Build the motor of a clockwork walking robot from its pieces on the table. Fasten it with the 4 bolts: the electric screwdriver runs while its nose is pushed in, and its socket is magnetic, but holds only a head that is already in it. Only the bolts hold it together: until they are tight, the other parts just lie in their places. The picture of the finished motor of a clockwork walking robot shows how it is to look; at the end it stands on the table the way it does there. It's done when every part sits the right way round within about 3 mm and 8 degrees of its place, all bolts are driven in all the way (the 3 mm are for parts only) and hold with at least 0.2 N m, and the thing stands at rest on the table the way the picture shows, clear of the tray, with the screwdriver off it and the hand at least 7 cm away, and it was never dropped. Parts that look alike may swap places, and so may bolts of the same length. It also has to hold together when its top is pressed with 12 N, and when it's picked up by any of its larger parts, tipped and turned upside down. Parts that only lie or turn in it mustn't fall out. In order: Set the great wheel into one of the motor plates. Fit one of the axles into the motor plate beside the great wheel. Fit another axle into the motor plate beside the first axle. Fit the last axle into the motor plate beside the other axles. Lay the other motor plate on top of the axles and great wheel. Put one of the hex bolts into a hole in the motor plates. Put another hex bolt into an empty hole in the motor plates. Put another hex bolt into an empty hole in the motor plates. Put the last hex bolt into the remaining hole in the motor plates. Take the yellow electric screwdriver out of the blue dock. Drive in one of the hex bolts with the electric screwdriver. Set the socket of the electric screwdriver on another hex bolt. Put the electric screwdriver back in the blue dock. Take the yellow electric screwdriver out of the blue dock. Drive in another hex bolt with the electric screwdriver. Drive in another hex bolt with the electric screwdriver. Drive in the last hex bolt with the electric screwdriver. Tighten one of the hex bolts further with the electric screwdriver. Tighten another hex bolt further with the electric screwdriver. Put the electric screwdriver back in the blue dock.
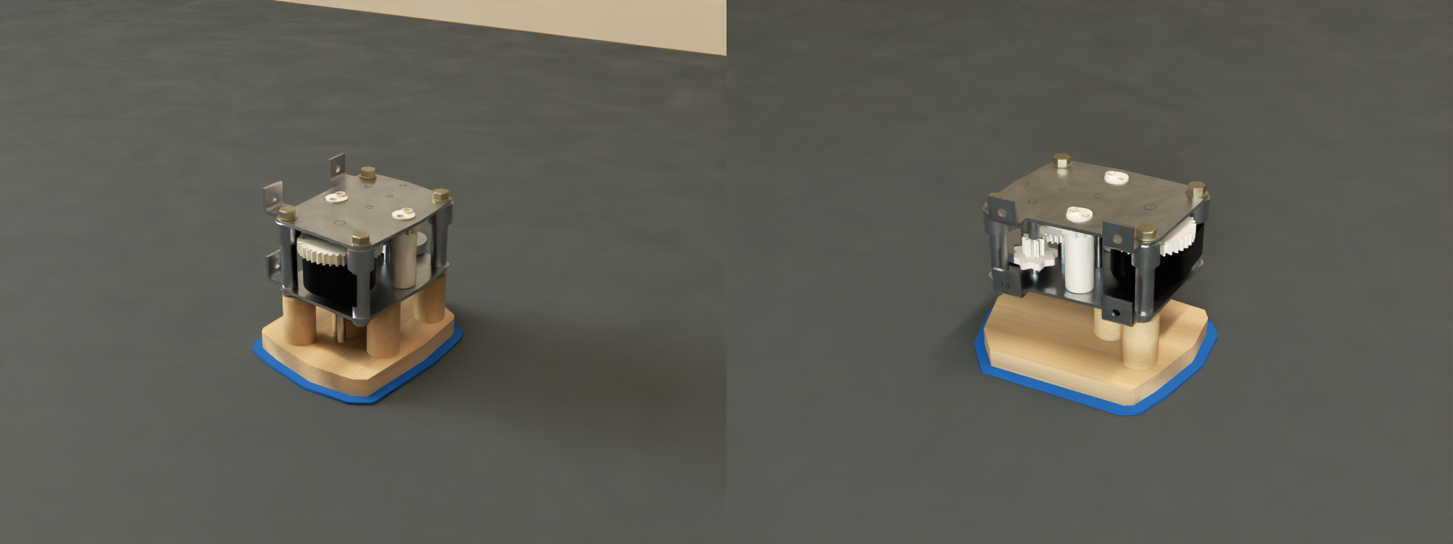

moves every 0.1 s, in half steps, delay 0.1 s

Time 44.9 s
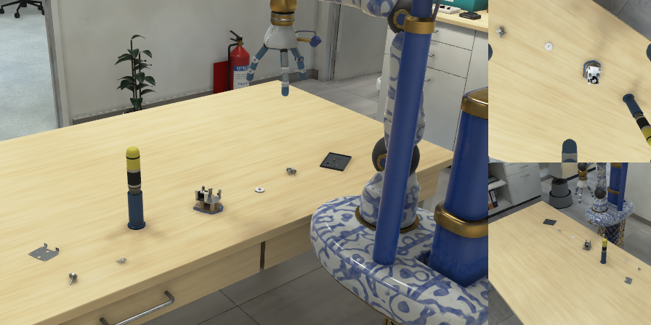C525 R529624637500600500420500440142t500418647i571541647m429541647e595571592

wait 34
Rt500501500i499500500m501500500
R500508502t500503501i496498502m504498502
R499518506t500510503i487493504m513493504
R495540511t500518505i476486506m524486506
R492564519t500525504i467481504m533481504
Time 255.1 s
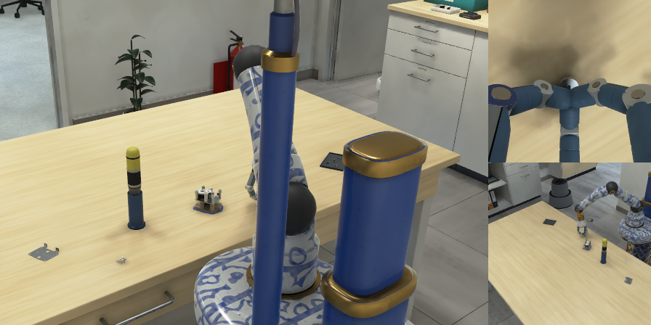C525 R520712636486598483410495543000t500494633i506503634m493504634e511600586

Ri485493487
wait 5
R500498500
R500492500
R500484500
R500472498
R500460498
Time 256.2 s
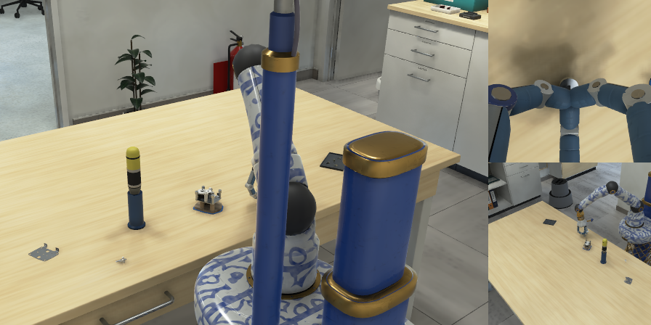C525 R520711636486598483410495543000t500494633i506503634m493504634e511599585

R500448500
R490442500502498498500
R463448492505498495500
R436460484508498493500
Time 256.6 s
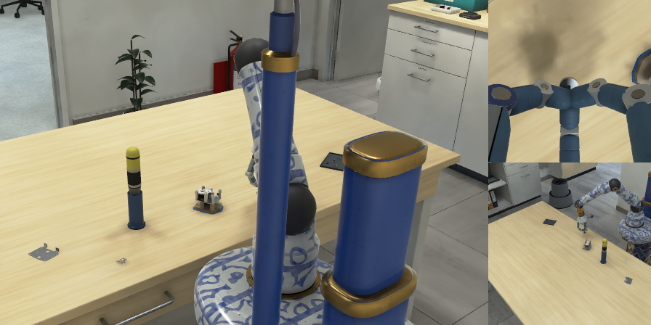C525 R519700635487598484410495542000t500494633i506503634m493504634e511594580

R418480480510496492500
R414494479510496490500
R422500481508496490500e457490464
R436500486508498493500
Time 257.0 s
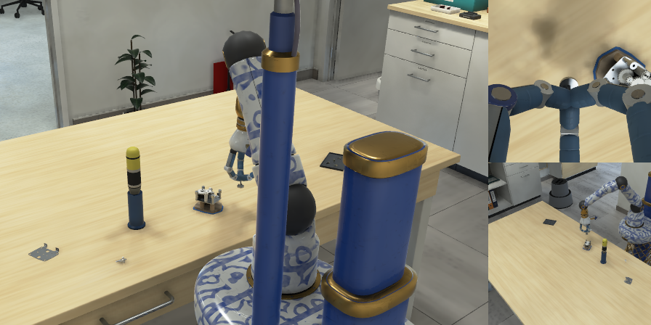C525 R504695632493599491408497540000t500494633i506503634m493504634e504588570

R451506489507498495500
R465512492505498497500
R482514496
R496512499
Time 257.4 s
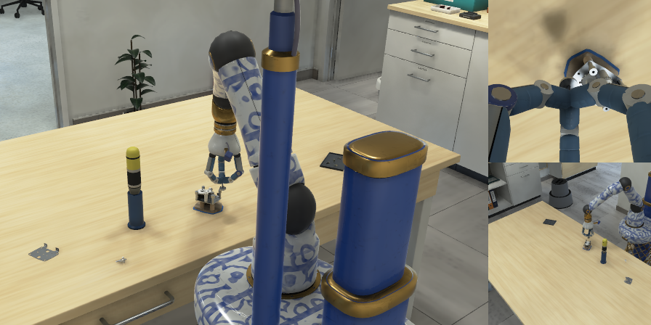C525 R492696629498600496408499538000t500494633i506503634m493504634e498588565

hold
R500502500
hold
hold
hold
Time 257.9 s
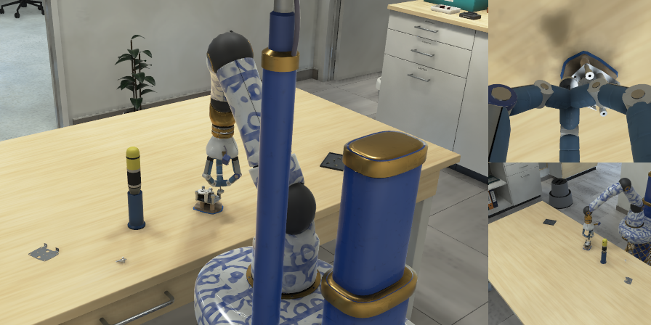C525 R492698629498600496408499538000t500494633i506503634m493504634e498589566

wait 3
Ri484493487
hold
hold
Rt500509494m515492488
hold
hold
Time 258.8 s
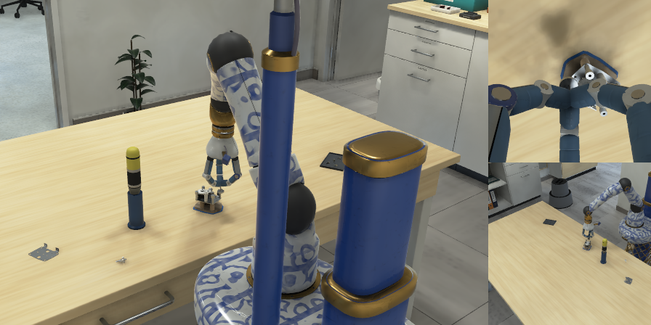C525 R492698629498600496408499538000t500495633i506503634m493504634e498589566

Rt500509493i484493486
hold
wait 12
R502502500502502502500
R502508500503502505500
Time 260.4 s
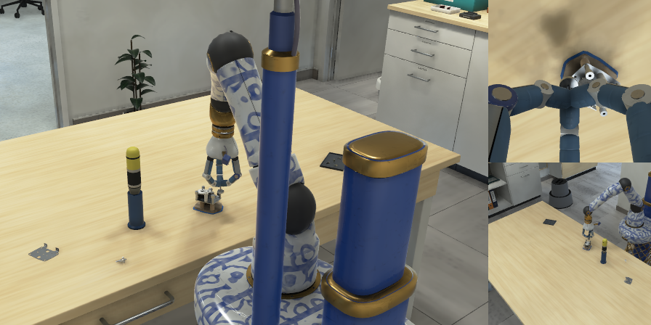C525 R492698629497600496408499538000t500495633i506503634m494504634e498589566

R500512500505502505500
R500516500505502505500
R500520498
R500520500
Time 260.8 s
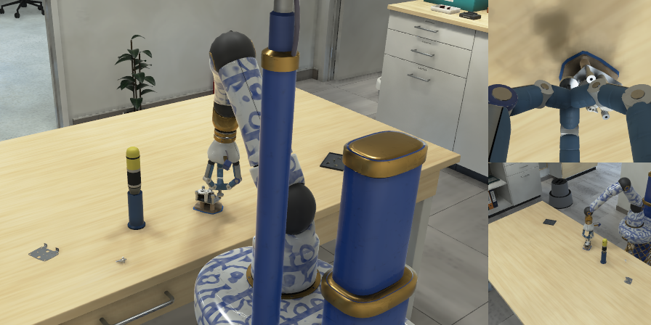C525 R492701629494600499408495540000t500495633i506504634m494504634e499588566

R500516502
R500510500
hold
hold
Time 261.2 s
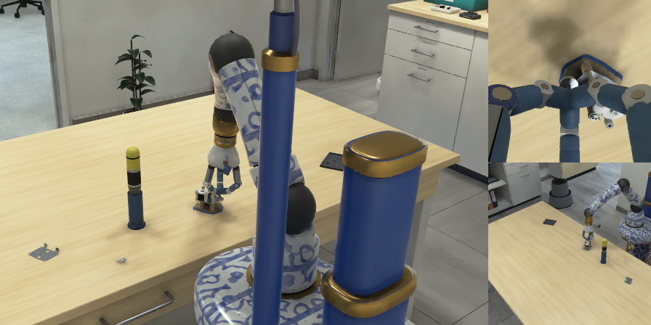C525 R492704629494600499408495540000t500495633i506504634m494504634e498590568

R500500500
Rt500508494
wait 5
Ri484494485
hold
hold
hold
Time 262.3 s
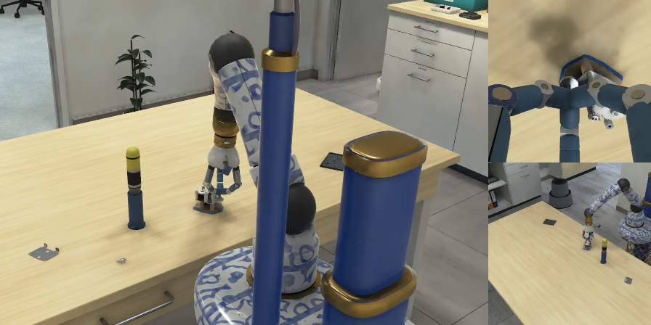C525 R492704629494600499408495540000t500495633i506504634m494504634e498590568

hold
R498500502498500498500m515493487
R493500503499500496500
R491500504501502496500
R491500504501502496500
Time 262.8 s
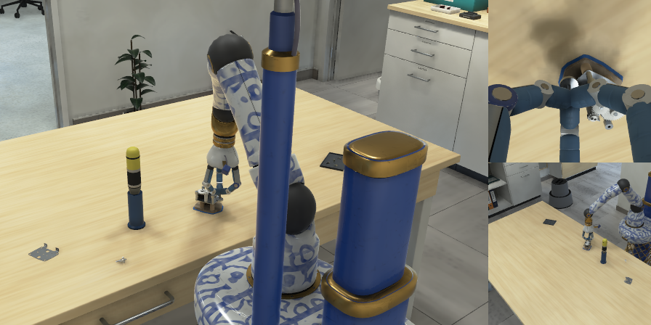C525 R491705630495600499408496540000t500495633i506504634m494504634e497590568

R493502503501500496500
R496502501
hold
hold
